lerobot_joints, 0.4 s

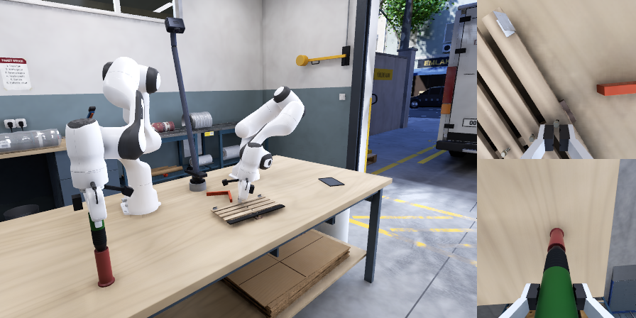R joints 9 14 -43 124 13 47 -124, 526 -661 970, -1 0 -100, 99 -12 -1, 37. L joints -28 54 60 136 -65 33 -46, 377 9 803, -17 -22 -96, -79 62 0, 6. Camera 1359 -818 1316, -74 63 -23, 65 76 -3
{"right_j1.pos": 8.9, "right_j2.pos": 14.1, "right_j3.pos": -42.6, "right_j4.pos": 124.1, "right_j5.pos": 12.8, "right_j6.pos": 46.6, "right_j7.pos": -124.5, "right_grip.pos": 46, "left_j1.pos": -27.5, "left_j2.pos": 54.0, "left_j3.pos": 59.8, "left_j4.pos": 136.2, "left_j5.pos": -64.8, "left_j6.pos": 32.5, "left_j7.pos": -46.0, "left_grip.pos": 8}

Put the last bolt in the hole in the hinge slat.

{"right_j1.pos": 8.9, "right_j2.pos": 13.9, "right_j3.pos": -42.5, "right_j4.pos": 124.4, "right_j5.pos": 13.0, "right_j6.pos": 45.8, "right_j7.pos": -124.6, "right_grip.pos": 0, "left_j1.pos": -34.9, "left_j2.pos": 63.3, "left_j3.pos": 60.7, "left_j4.pos": 136.4, "left_j5.pos": -59.7, "left_j6.pos": 30.6, "left_j7.pos": -57.2, "left_grip.pos": 0}
